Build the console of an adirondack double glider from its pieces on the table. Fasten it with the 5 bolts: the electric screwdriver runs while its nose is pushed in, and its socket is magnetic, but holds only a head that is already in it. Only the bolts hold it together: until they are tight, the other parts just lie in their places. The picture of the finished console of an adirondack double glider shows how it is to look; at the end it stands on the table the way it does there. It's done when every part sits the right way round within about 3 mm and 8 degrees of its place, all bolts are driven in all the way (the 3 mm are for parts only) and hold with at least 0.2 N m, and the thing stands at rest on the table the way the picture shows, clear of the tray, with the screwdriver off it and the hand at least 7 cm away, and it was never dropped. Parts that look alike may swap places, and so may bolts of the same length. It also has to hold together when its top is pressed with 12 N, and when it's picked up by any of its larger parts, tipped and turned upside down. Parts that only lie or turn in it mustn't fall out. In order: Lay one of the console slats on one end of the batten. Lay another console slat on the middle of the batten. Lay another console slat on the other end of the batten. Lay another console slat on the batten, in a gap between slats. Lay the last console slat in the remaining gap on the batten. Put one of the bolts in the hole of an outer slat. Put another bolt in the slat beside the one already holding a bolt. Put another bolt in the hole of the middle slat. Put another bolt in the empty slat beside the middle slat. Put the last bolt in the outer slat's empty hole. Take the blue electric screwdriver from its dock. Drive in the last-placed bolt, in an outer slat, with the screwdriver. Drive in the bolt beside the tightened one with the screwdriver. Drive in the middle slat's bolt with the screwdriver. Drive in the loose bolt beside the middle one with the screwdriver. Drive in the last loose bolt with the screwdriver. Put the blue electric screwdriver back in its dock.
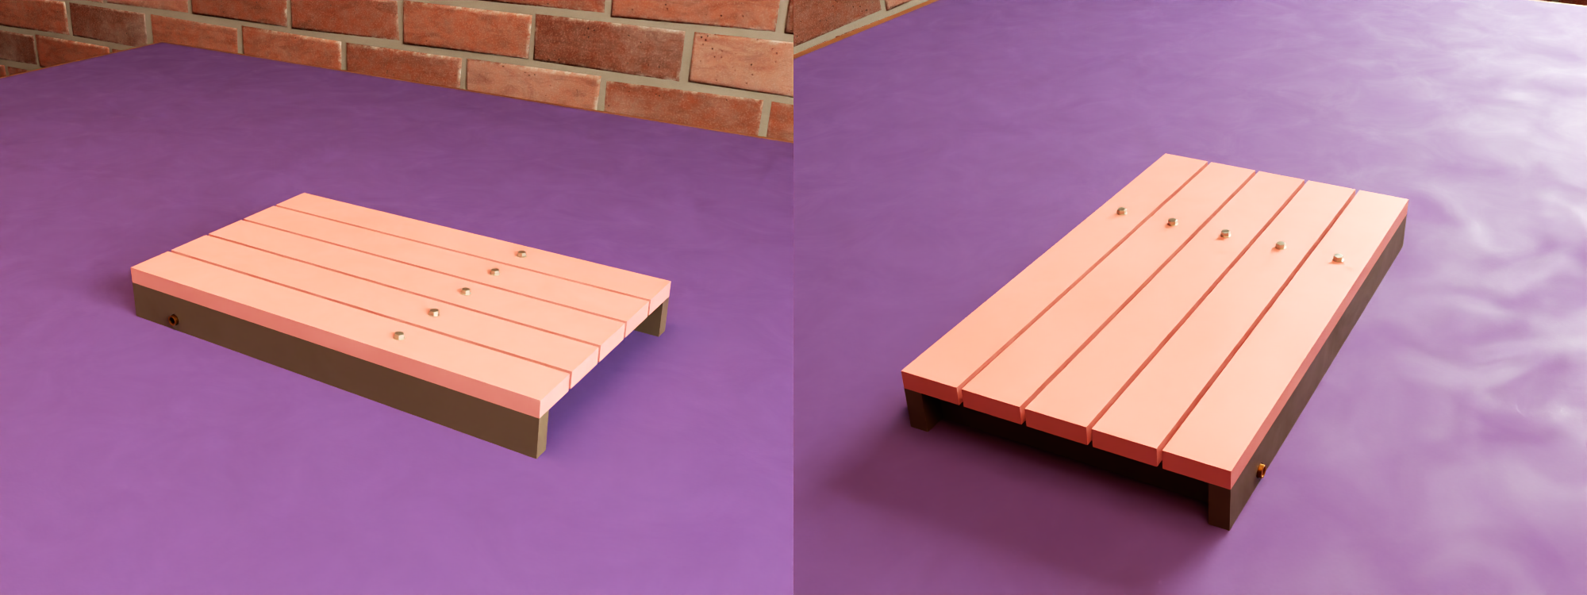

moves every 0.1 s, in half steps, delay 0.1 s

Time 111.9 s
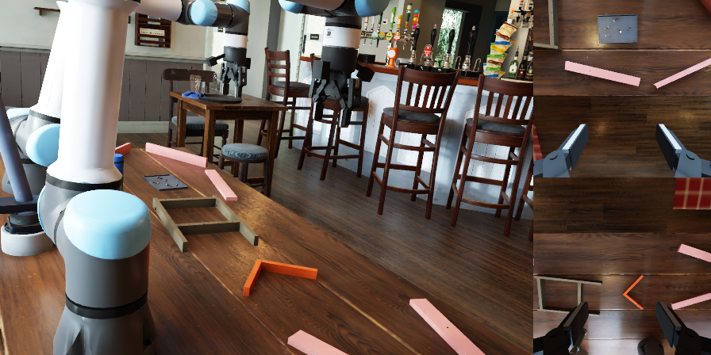C515 R541541520499600499552500415085 L477550669500600500448500585086

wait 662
R506506492500498500500 L493506506500502500500
R519520478500492500500 L481518518500508500500
R534536461500482500500 L470534530500518500500
R546546449500472500500 L464544539500528500500
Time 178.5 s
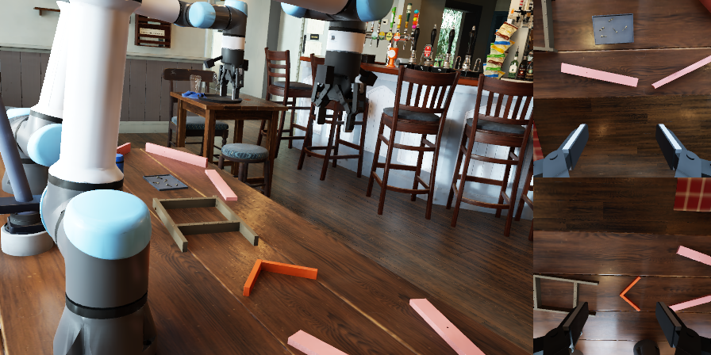C515 R544544516499600499556500417085 L474552672500600500451500587086

R554554441500464500500 L460548543500536500500
R555558439500462500500 L457548546500538500500
R555562438501462498465 L456550548500538500465
R554562437499462497500 L457552544502536501500
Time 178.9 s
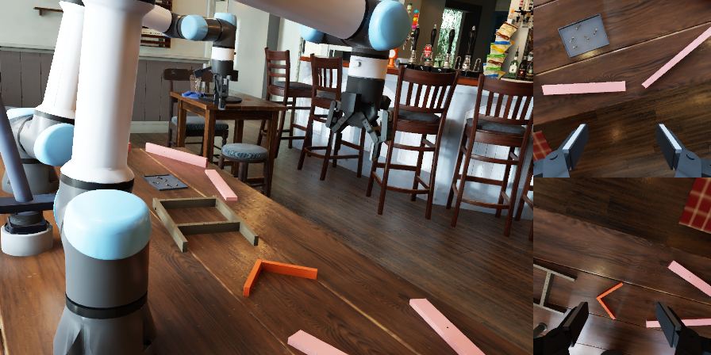C515 R555556503498600500576501435085 L466563682500600499476501597086

R554560437498462499500 L457554544502536501500
R554560435498462499500 L455554545502538501500
R553562434499462497500 L454552547500538500500
R553562434501462498500 L454552547500536500500
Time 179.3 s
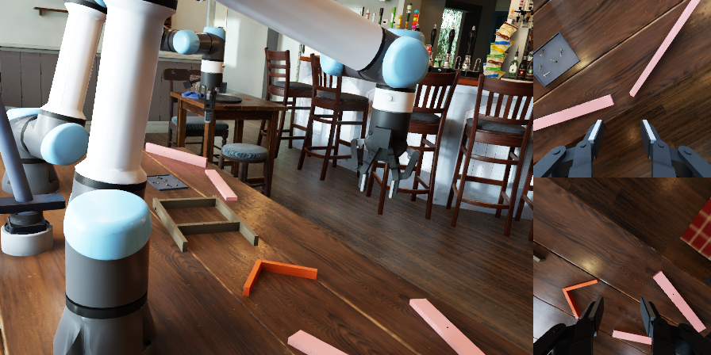C515 R567569489498600500591501459050 L456574691500600499505501600051

R554560435501462498500 L454556547500536500500
R554560437498462499500 L455556545503536499500
R555562438499460497500 L457556544503538499500
R552564440499462497500 L462558540502538501500
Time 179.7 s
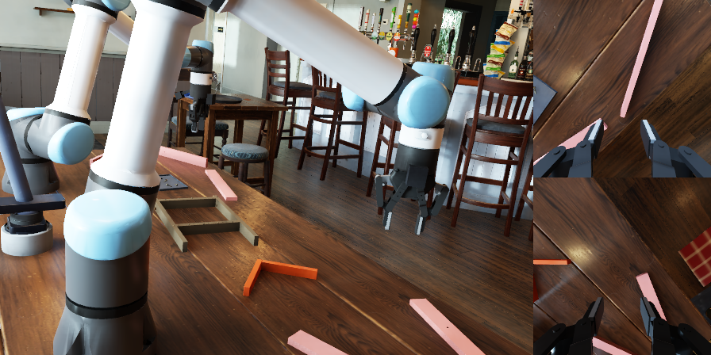C515 R578583475498600500599502487050 L446586702500600499532500595051

R550566444499464497500 L466558535502532501500
R548564449499466497500 L471554529500526500500
R541562455500468500500 L476550522500518500500
R532554464500476500500 L486542516
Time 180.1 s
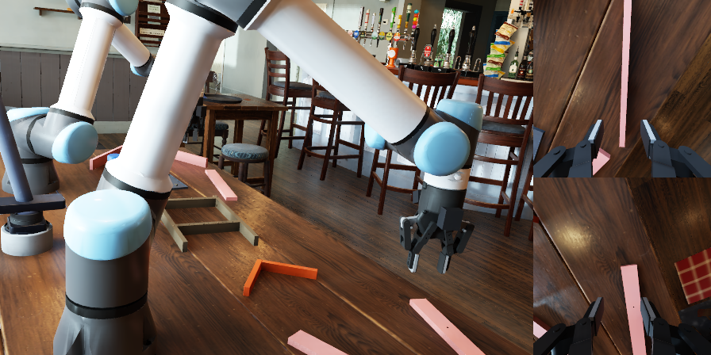C515 R589597463499600500599501515050 L439599709500600499553501585051

R525550474499484497500 L494532508502502501500
R517546483499492497500 L498526504
R509536491 L499516502
R502526496
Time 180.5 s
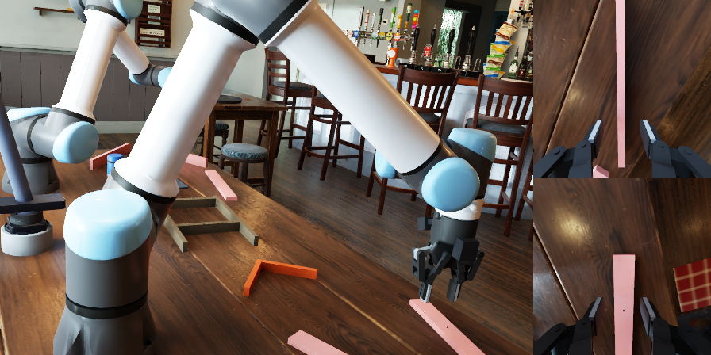C515 R593608458499600500597501525050 L438605711499600500554501584051

R500516500
hold
hold
hold
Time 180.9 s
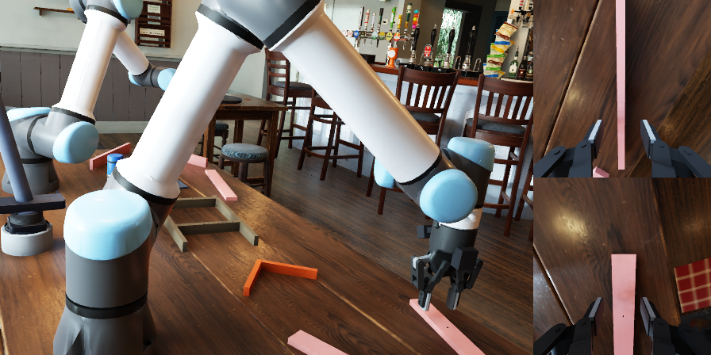C515 R594610458499600500597501525050 L438606711500600500554500584051

R500500500
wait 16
R501502498
R503514499
R504528500
R504528502
R502520501
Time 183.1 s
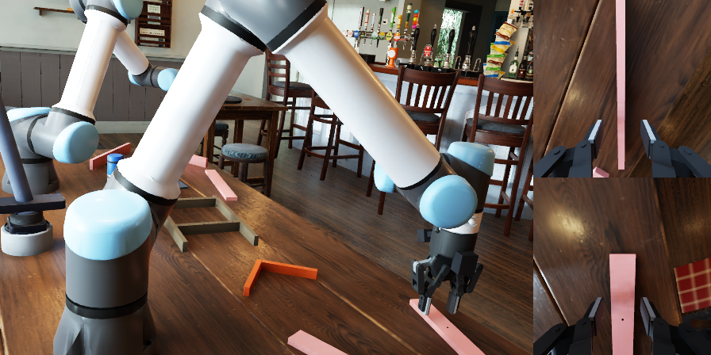C515 R594613458499600500597501525050 L438606711500600500554500584051

R502510501
R500504500
hold
R500500500501500498470
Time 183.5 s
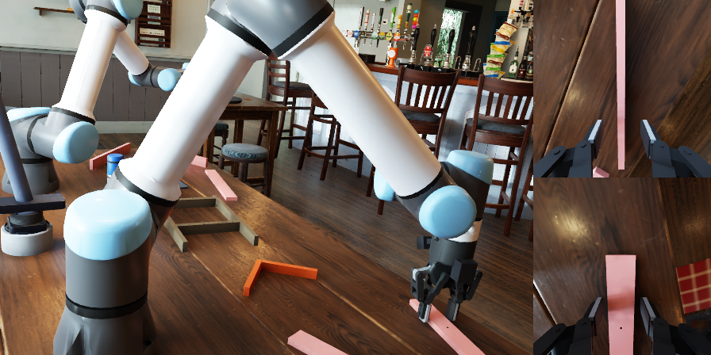C515 R594616458499600500597501525050 L438606711500600500554500584051

hold
hold
hold
hold
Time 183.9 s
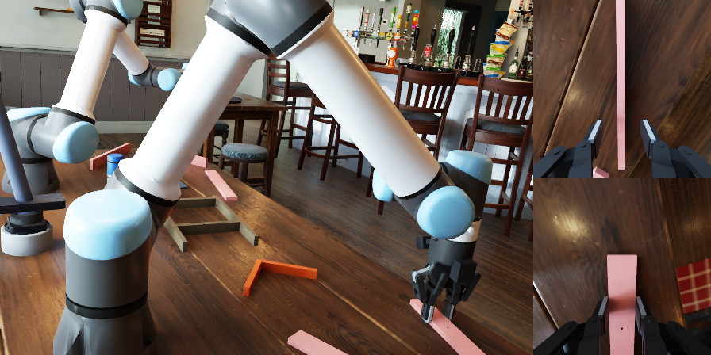C515 R594616458500600500597500525034 L438606711500600500554500584051

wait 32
R500498500
R497482501
R494456504
R483442512498506499500
R472448522497516501500
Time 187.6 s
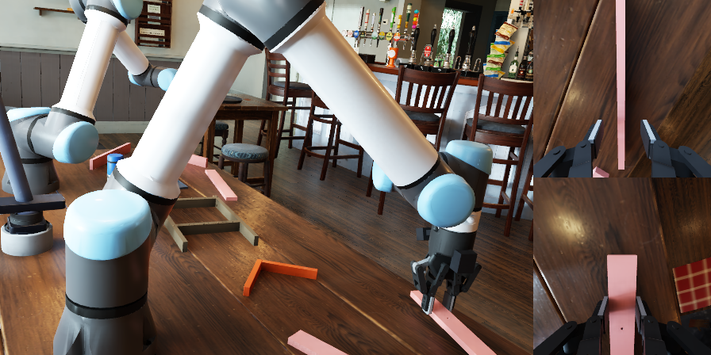C515 R593610459500600501597499524034 L438606711500600500554500584051

R464462530499526502500
R463474533499534502500
R461482532500538500500
R460486534500536500500
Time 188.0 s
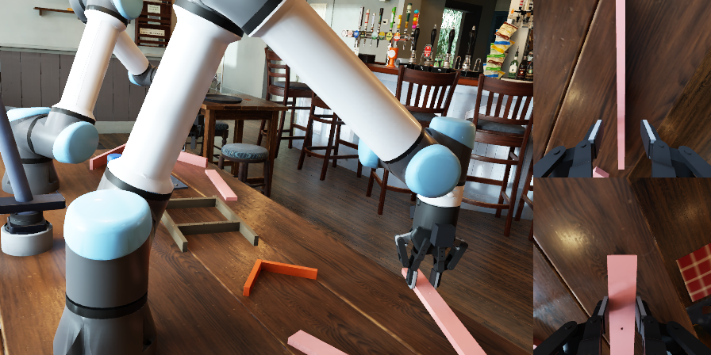C515 R586603465500600500600500502034 L438606711500600500554500584051

R462488535500536500500
R459492536499538502500
R459492536499538502500
R456494537500538500500
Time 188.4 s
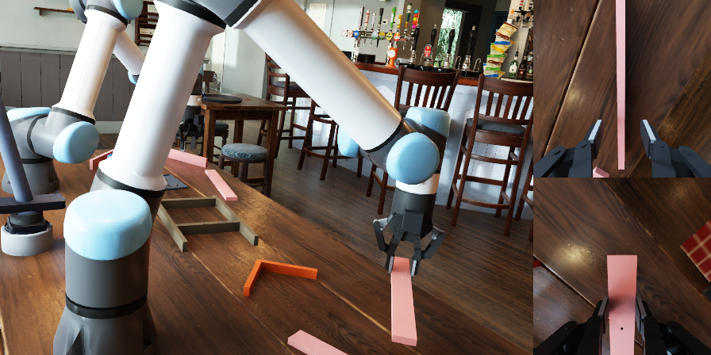C515 R577601473500600500596500474034 L438606711500600500554500584051

R457496535500536500500
R459496536502536501500
R459496536501536503500
R458496538499538502500
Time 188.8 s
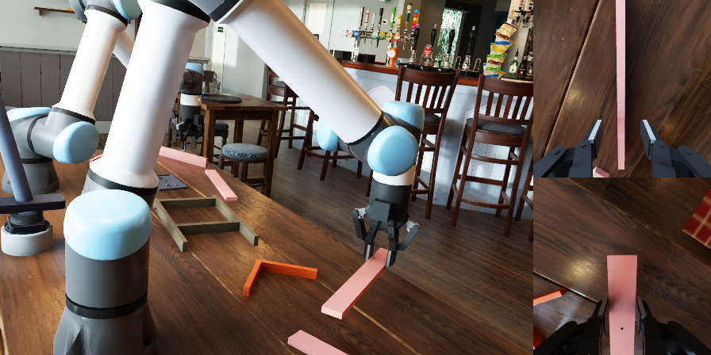C515 R568600481500600500585500448034 L438606711500600500554500584051

R458498538499538502500
R459498536500538500500
R459498536500536500500
R458498538500536500500
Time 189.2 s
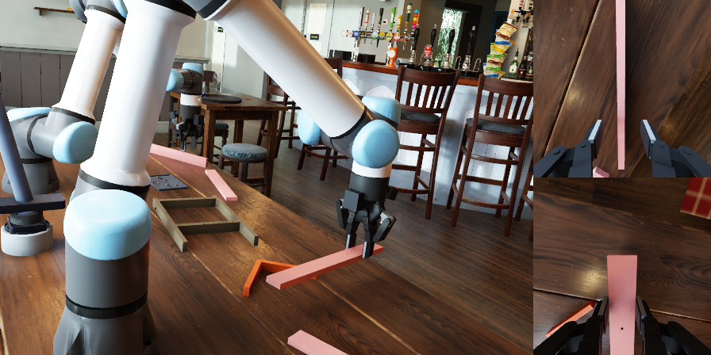C515 R559599489500600500566500425034 L438606711500600500554500584051

R459498536499538502500
R457496535499538502500
R455496536502538501500
R456496537502536501500
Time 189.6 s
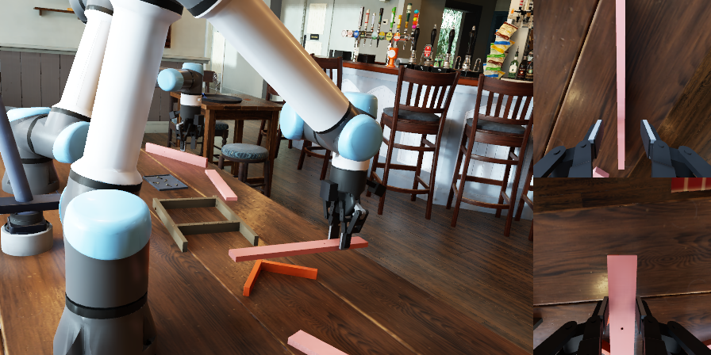C515 R549599497500600499542499409034 L438606711499600500554500584051

R459496536499536502500
R457498535499536502500
R457496535502538501500
R459496536502538501500
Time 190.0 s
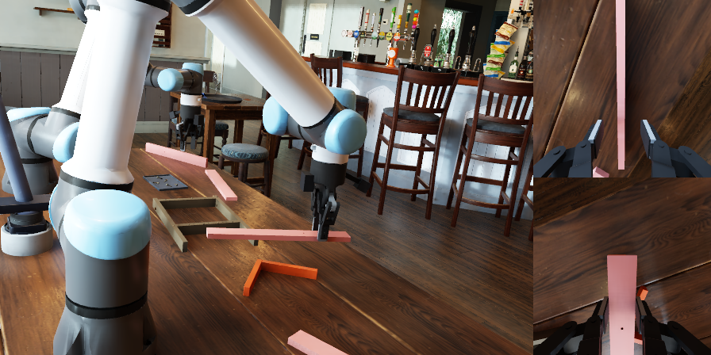C515 R540598505500600499515499401034 L438606711499600500554500584051

R459496536499536502500
R457498535499536502500
R459498536502538501500
R459496536502538501500
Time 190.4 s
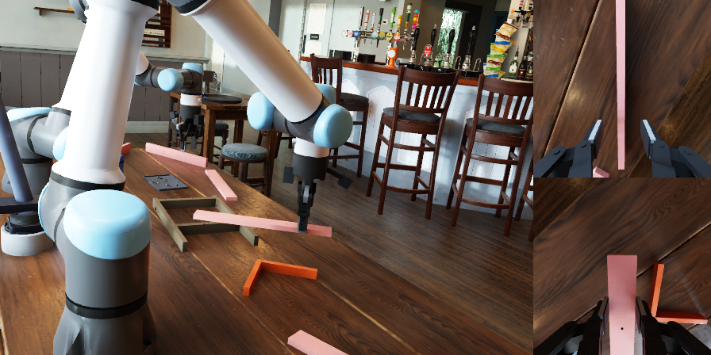C515 R531598513500600499486499401034 L438606711499600500554500584051

R459494536501536503500
R460494534501536503500
R459496536502538501500
R456498537500538500500
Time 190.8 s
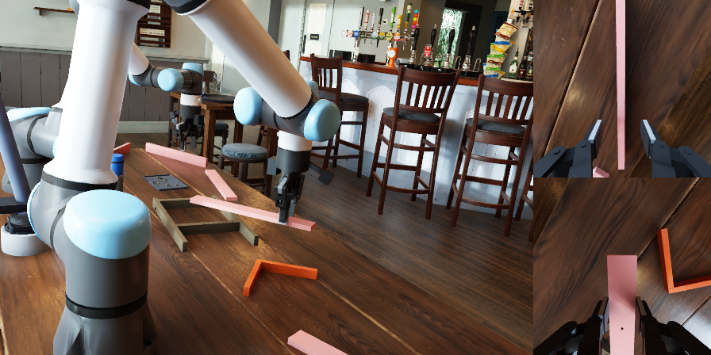C515 R522597521500600499458499409034 L438606711499600500554500584051

R456500537499538502500
R457502535501536503500
R458502533502536501500
R459502536502538501500
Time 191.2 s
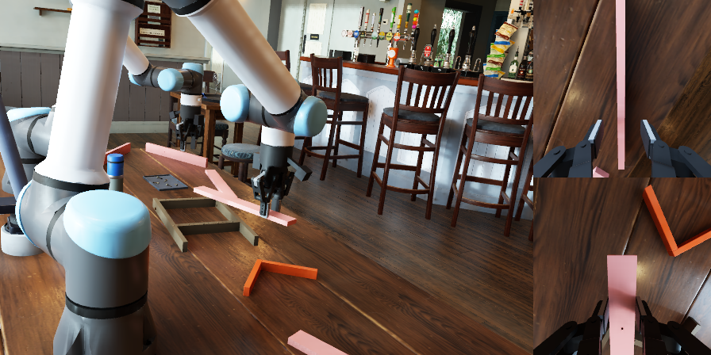C515 R513597529500600498434499425034 L438606711499600500554500584051

R459504536502538501500
R460508534502536501500
R460514534502534501500
R463518533502530501500
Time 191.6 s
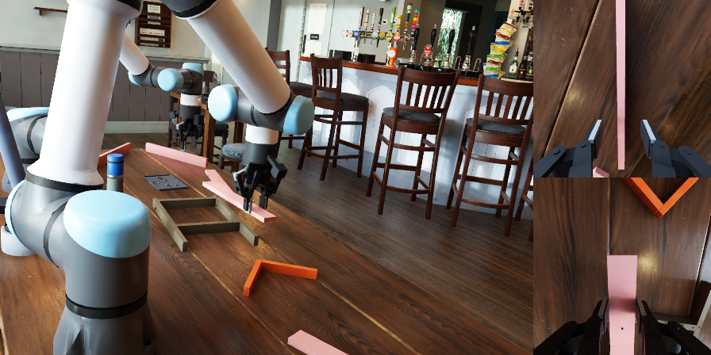C515 R504599536500600498415499447034 L438606711499600500554500584051

R470522526502522501500
R479528517
R488528508
R495524502502500501500
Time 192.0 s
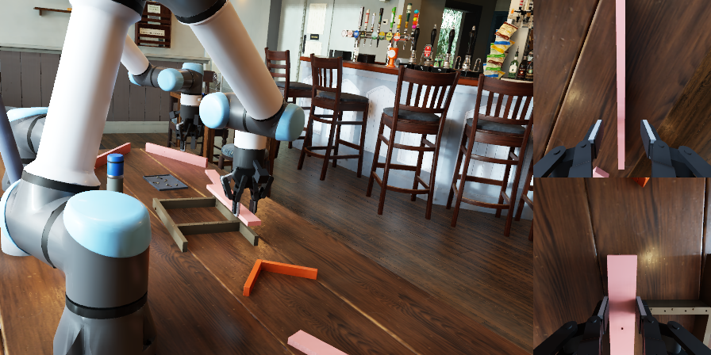C515 R498604541500600498409500458034 L438606711499600500554500584051

R498512499
hold
R500500500
hold
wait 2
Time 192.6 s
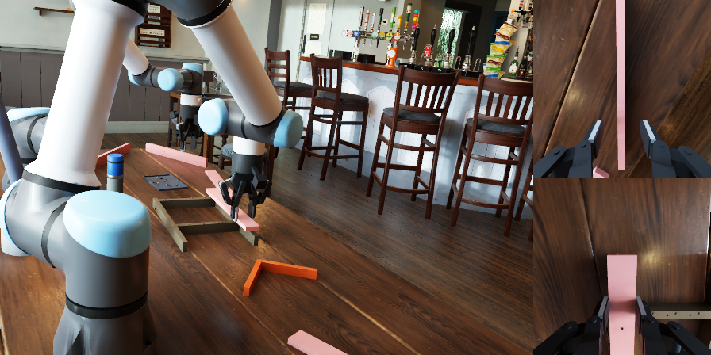C515 R498607541500600499409500458034 L438606711500600500554500584051

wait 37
R500500500502500501500
R500502500
R500506500
R501508498502500501500
R503510499
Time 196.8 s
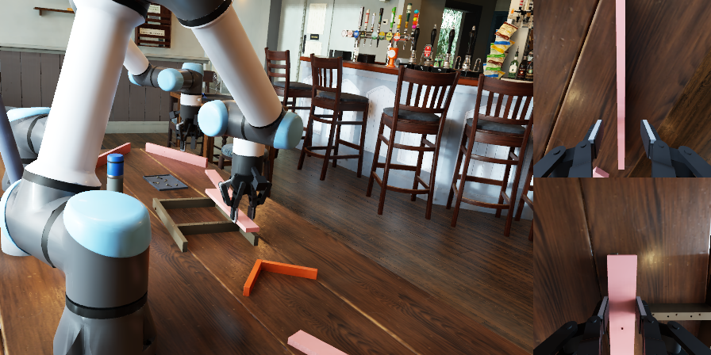C515 R498608541500600499409500458034 L438606711500600500554500584051

R502508501
R500508500
R500508500
R502506501
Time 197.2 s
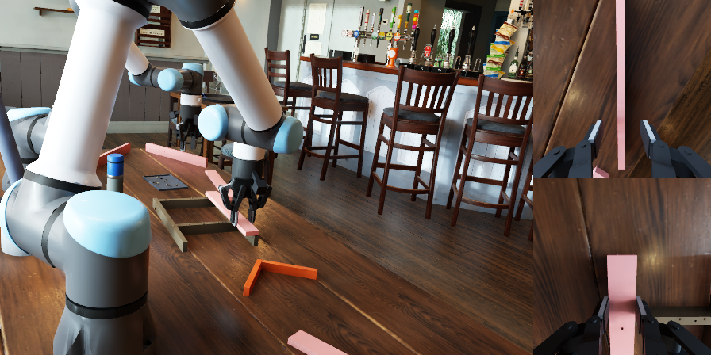C515 R498610541500600500409499458034 L438606711500600500554500584051

hold
hold
R501504498
hold
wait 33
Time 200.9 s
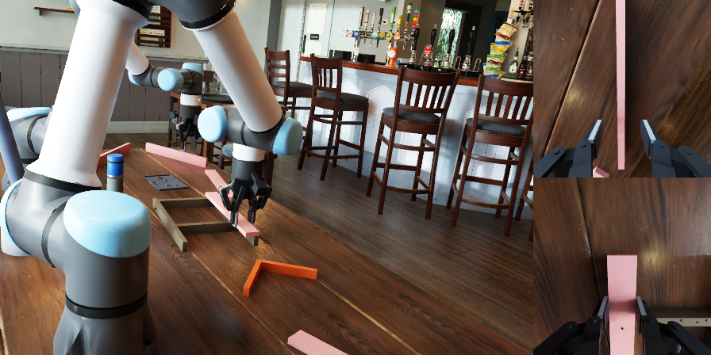C515 R498610541500600500409500458034 L438606711500600500554500584051

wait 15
L500506500500500500482
L501520498
L500530496
L499528497
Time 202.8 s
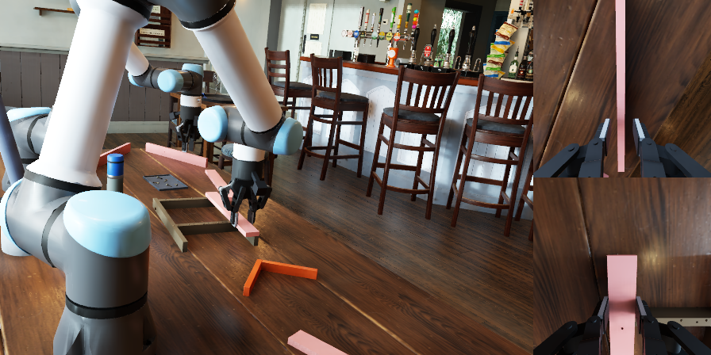C515 R498610541500600500409500458034 L438607711500600500554500584033

L500518500501500498500
L500508500
hold
hold
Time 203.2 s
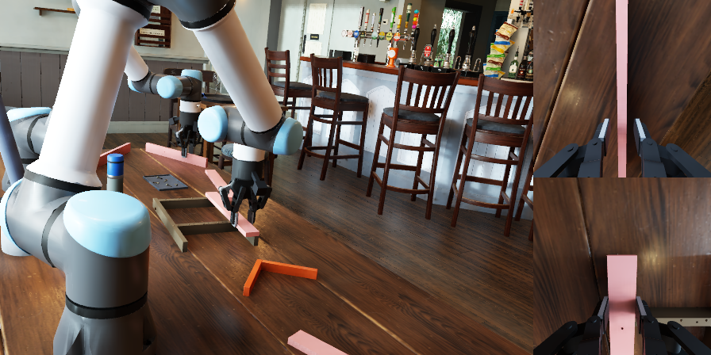C515 R498610541500600500409500458034 L438612710500600500554500584033

L500500500500500500468
hold
hold
hold
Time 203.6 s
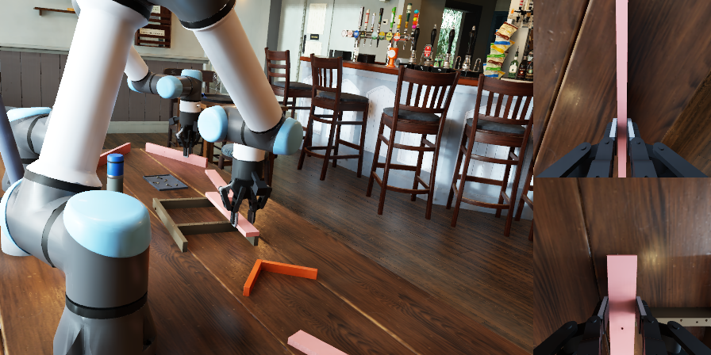C515 R498610541500600500409500458034 L438612710500600500554500584010

hold
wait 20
R500502500500500500514
R500504500498500499509
hold
